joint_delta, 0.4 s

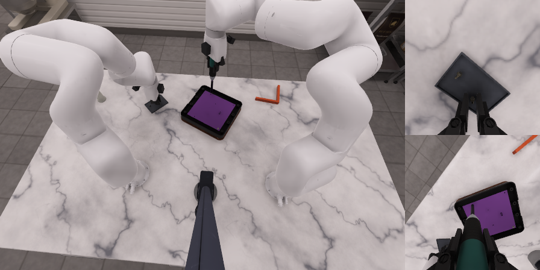R joints 26 21 12 87 -5 72 86, 529 6 243, 0 0 -100, -74 -67 1, 34. L joints 39 10 -34 142 11 30 81, 463 302 41, 0 0 -100, 100 -8 0, 13. Camera -98 5 787, 44 4 -90, 8 -100 0

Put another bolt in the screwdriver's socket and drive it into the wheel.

R500500500498500502499466 L505514499505523480479500
